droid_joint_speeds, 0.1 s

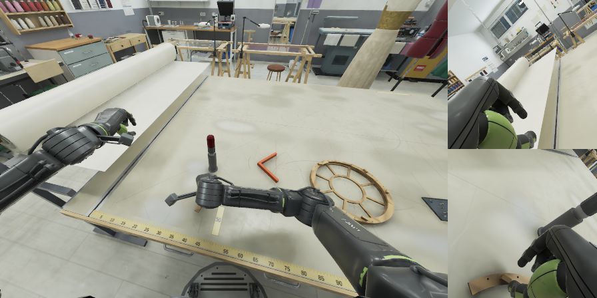R joints 50 9 -79 110 16 -95 71, 391 79 819, 0 0 -100, 97 24 0, 11, tips 15 28 125, 15 66 126, 6 44 74, -10 40 66, -22 39 60. L joints 33 71 -28 126 25 -57 57, 533 328 1037, 57 3 -82, -82 -4 -57, 10, tips 15 -29 124, 15 -64 125, 7 -44 74, -10 -40 66, -22 -39 59. Torso joints 393. Base. Head 0 45. Camera 103 3 1364, 71 0 -71, 0 -100 0

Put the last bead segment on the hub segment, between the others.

[-0.07, 0.02, -0.05, -0.07, -0.08, 0.11, 0.01, 0.92, 0.000, 0.025, -0.005, 0.007, -0.027, -0.005, 0.000, 0.000, 0.000, 0.000, 0.000, 0.000, 0.000, 0.000, 0.000, 0.00, 0.00, 0.00, 0.00, 0.00, 0.00, 0.00, 0.89, 0.000, 0.000, 0.000, 0.000, 0.000, 0.000, 0.000, 0.000, 0.000, 0.000, 0.000, 0.000, 0.000, 0.000, 0.000, 0.000, 0.000, 0.000, 0.00, 0.00, 0.00]
